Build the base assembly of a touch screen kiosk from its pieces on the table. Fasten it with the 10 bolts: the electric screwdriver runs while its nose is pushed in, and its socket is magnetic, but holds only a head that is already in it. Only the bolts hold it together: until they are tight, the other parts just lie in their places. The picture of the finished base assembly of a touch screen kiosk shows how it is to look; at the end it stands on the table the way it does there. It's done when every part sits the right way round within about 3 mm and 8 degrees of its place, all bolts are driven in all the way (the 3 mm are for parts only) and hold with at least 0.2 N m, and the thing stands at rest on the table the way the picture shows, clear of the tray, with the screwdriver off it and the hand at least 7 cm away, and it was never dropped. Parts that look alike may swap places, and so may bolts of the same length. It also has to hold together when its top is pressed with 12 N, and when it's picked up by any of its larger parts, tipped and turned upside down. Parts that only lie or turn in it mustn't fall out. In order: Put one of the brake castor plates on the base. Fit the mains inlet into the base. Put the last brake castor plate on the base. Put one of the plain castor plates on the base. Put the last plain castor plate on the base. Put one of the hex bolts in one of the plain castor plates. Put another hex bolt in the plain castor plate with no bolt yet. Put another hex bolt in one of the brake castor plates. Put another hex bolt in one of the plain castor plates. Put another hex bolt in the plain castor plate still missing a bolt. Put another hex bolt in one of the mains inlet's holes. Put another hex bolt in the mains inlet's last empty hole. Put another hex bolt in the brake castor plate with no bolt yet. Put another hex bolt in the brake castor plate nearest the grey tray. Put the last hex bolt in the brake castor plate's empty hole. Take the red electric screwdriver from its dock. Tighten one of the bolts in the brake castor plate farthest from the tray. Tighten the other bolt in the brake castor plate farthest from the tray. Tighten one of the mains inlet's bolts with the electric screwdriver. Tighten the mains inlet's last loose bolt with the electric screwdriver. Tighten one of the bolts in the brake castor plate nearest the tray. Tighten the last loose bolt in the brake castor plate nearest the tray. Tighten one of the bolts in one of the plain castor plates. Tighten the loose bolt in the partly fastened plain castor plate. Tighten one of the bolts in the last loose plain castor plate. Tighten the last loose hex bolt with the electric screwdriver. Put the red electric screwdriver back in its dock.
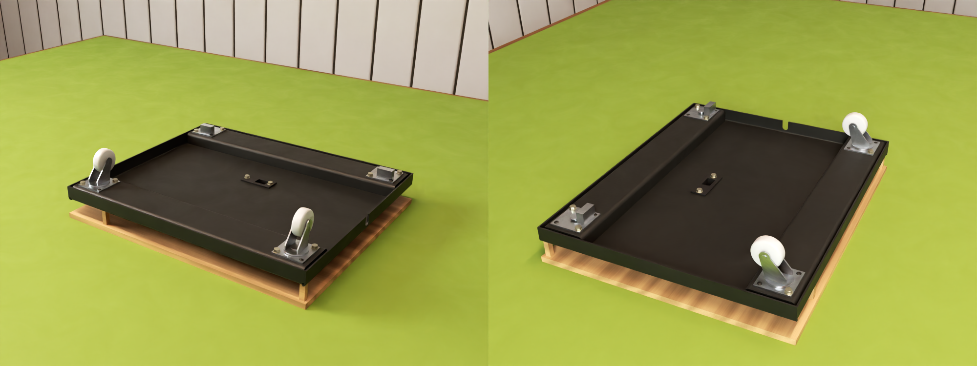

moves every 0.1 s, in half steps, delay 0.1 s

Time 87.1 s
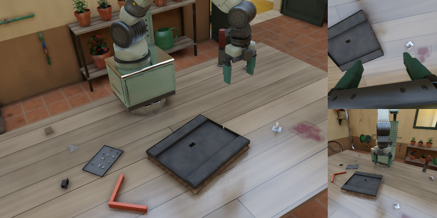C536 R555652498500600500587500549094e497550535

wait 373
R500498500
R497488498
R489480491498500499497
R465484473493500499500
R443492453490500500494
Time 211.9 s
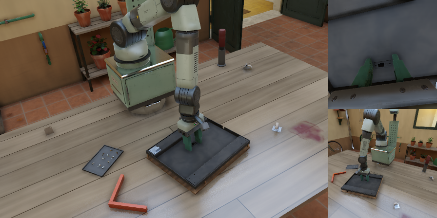C536 R511713478506600496426502433047e506577507

R494472498
R475462490498500499500
R452456477497502498500
R427464466495502496500
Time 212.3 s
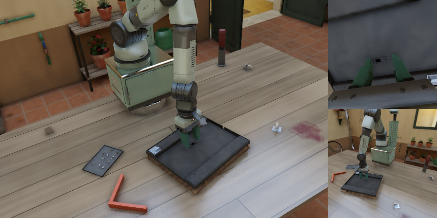C536 R506705475507600495426502433047e502571508

R416476462495502496500
R404484460492502497500
R402490466492502497500
R397494470492504497500
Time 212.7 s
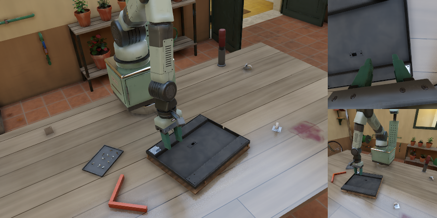C536 R486701468509599490425501434047e481566499

R397494476494502495500
R396492480494502495500
R398490484494502495500
R399492490494502495500
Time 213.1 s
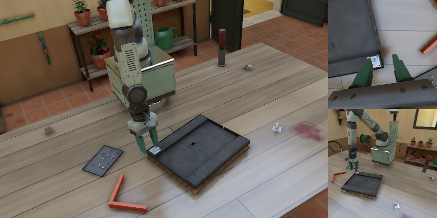C536 R465700464512598485424500435047e451564495

R392494495494504495503
R392492502494504495500
R394492509494502495500
R396496513494502495500
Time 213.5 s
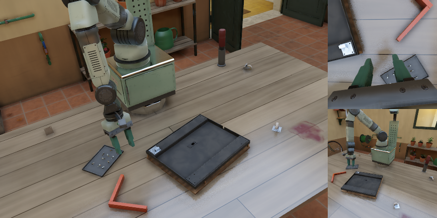C536 R442698464515597481423500437050e425564500

R395500514494504495496
R395500517492504497500
R394498521492502497500
R398498530494502495500
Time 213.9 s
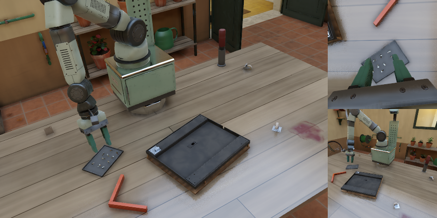C536 R420698468518595475421499438046e407565510

R402498535494502495500
R402498540494504495500
R403498543494504495500
R407502547495502496500
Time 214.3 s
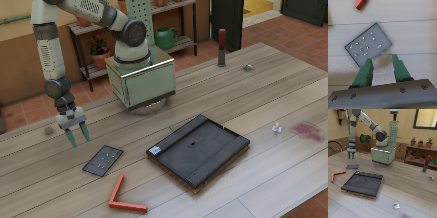C536 R399697477521593470420499440046e396566520

R411508549495502496503
R408510555494502495500
R410508559494502495500
R418508563494502495500
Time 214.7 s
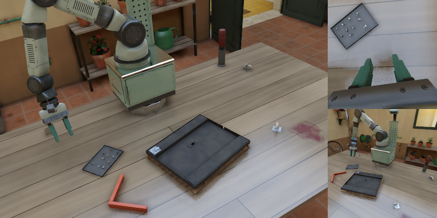C536 R383699487523591467419499441049e389569527

R423510569494502495496e456522557
R426510575494502495500
R428510579495504496495
R436510582495504496500
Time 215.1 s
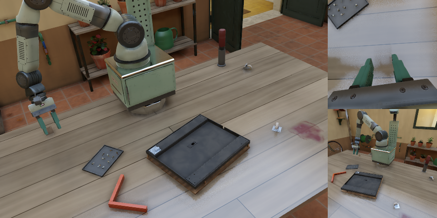C536 R365701504526589462418500443044e379574541

R441512586494502495500
R447520581494502495500
R457528571
R474530540498500499500
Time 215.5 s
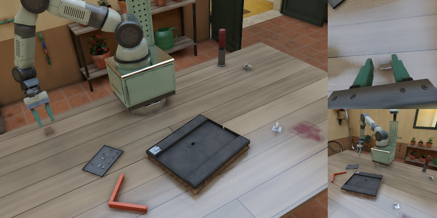C536 R354705521528586458417500444044e372581552

R489528514
R497518500
hold
R500500500
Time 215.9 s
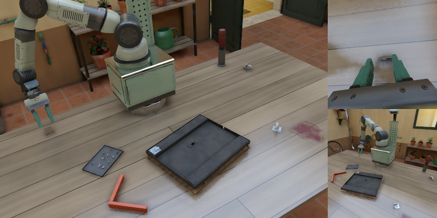C536 R352709523529586458417500444044e370585553

hold
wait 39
R500506497
R501516493498502499500
R501524488
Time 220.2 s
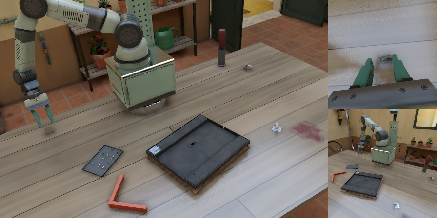C536 R352710522529586458417500444044e370586553

R501530488497502500500
R503528487
R503522490
R503514492
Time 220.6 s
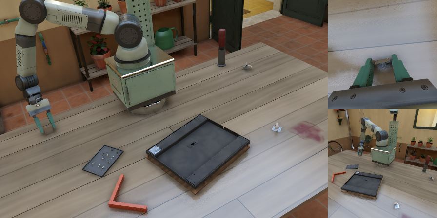C536 R353716520528585456417499445044e367591552

hold
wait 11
R500500500500500500460
R500500500500500500460
R500500500500500500460
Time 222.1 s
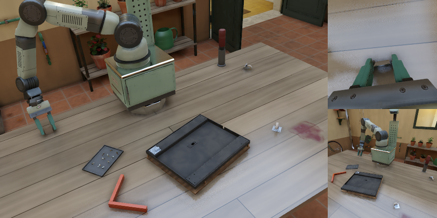C536 R353717519528585456417499445043e367591552

hold
R500500500500500500467
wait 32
R500498500500500500508
R500488500
R502476501500496503500
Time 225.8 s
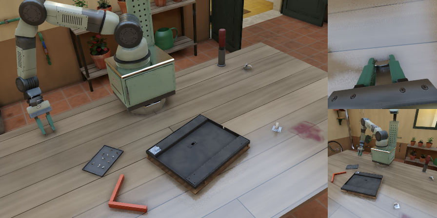C536 R353716519528585456417499445033e368590552

R502468501498482516500
R500468503496466528500
R499478504496456535500
R499488504496450538500
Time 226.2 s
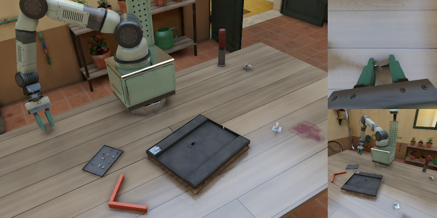C536 R353710520523588459428487432033e371583554

R499496504499450537500
R499500504500450536500
R499500504502448537500
R499502504503448535500
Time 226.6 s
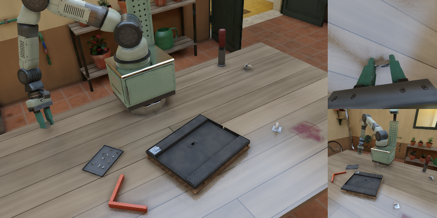C536 R353709521513593465464472411033e373579557

R499502502504450534500
R498502503505450532500
R499500504507448533500
R500500503510446533500
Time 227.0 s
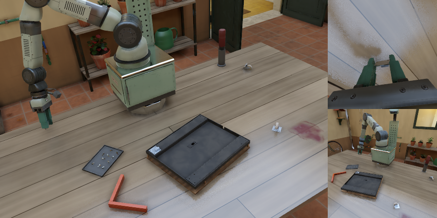C536 R353710521501596471507471404033e374577559

R500500503511446531500
R499502504513446528500
R499504504516448528500
R499510502515450527500
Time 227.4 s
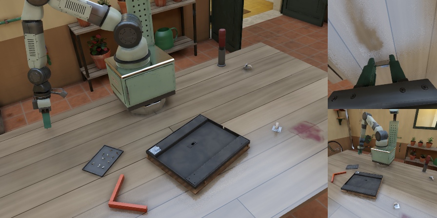C536 R353710522490597478549486414033e375575553

R500522503512464520500
R500534500509478512500
R502532501505490504500
R505526504507496495500
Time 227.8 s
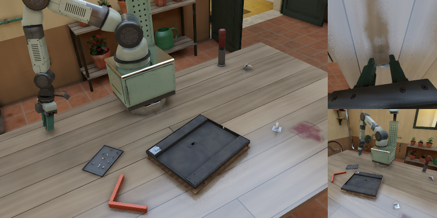C536 R353715522482597482569500428033e374579548

R510518510515500484500
R514512511524500476500
R514510511524502476500
R511508509519502482500
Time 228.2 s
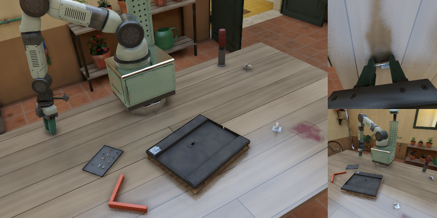C536 R354718524494600494570500429033e377581535

R506506505510500490500
R503504502
hold
hold
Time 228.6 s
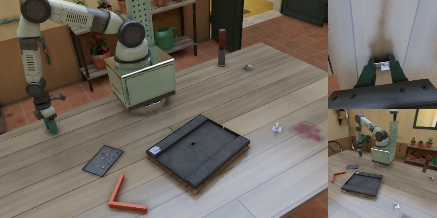C536 R355718525500600500570500428033e378582531

hold
R503504502501500498514
R503504502501500498508
hold
hold
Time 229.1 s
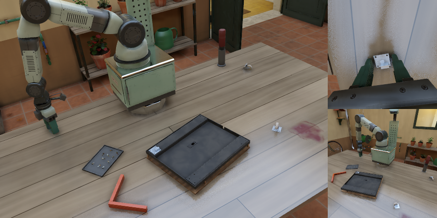C536 R356719525500600500570500428041e378582530

hold
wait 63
R500498500502500497497
R501496498506500492507
R502496497514500485490
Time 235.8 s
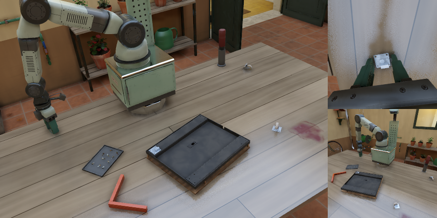C536 R356719525503600502570500428039e379582529

R502494497520500480500
R502492497520500480492
R503494500516502482500
R502498501511502489500
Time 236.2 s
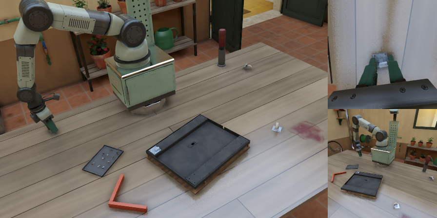C536 R356717524517597515569500428028e381586519

R500500500
hold
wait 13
R500500500500500500472
hold
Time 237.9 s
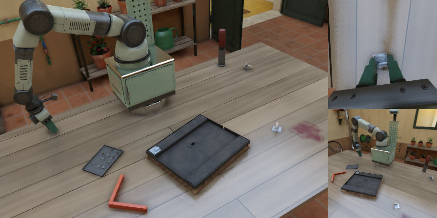C536 R356717524518597517569500428028e382587518

hold
hold
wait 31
R500498500
R500488500
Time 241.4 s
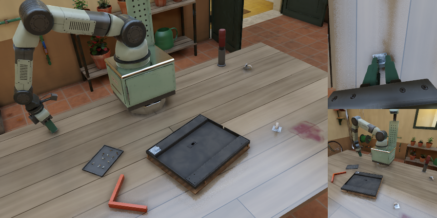C536 R356717524518597517569500428017e382587518

R504474495500498500500
R514462475500494500500
R528456451498488499500
R541466428497484500500
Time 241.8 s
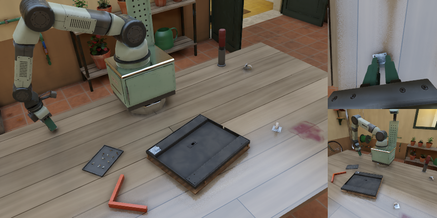C536 R358711521518597518571500430017e387581516

R550480417497482500500
R561486413497480500500
R568486419497478500500
R573484423496478502500
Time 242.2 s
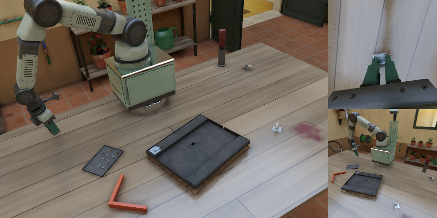C536 R369707504515597518580499440017e397577507

R579484425496478502500
R581486429497478500500
R580490436497480500500
R585492440497478500500
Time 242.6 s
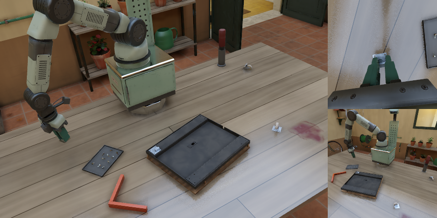C536 R386704488511598518589498454017e410573500

R587492447499478502500
R591494452499478502500
R594494454499478502500
R595492460500478500500
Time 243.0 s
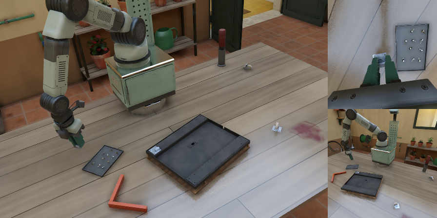C536 R405702477507598518595499469017e425571494

R598490465498478499500
R599490474497478500500
R604492477499478502500
R604494484502478501500
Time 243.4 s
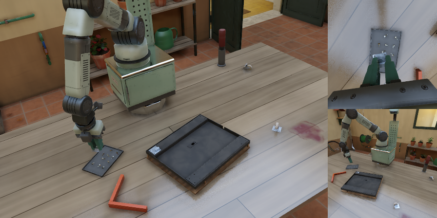C536 R423700470504598518599499483017e435569492

R601494488500478500500
R603494494500476500500
R604496503500478500500
R604498513500478500500
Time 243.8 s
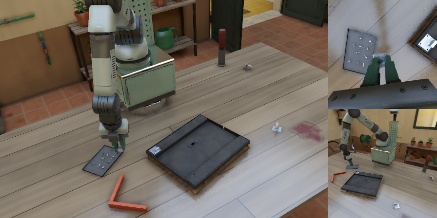C536 R448699467500598518600500502017e455568492

R605498518502476501500
R603496524502476501500
R599496529502478501500
R598496534500478500500
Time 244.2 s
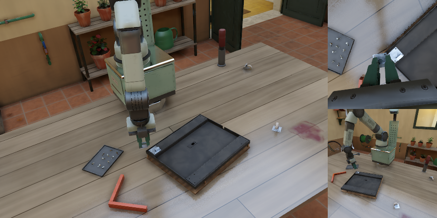C536 R470698472496598519598501519017e470566495

R598496536502476501500
R600498540502476501500
R598500544502476501500
R593504553503476500500
